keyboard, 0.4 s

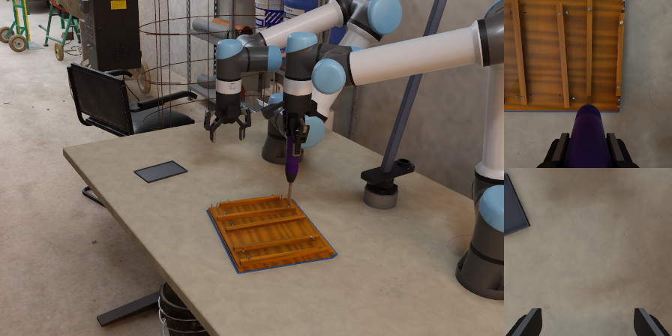R -52 637 1575, 0 100 0, 95 0 32, 83. L 135 567 1365, 0 100 0, -32 0 95, 36. Camera 1547, 2 43 90, 100 -4 0

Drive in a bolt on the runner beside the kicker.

L> f6 x10
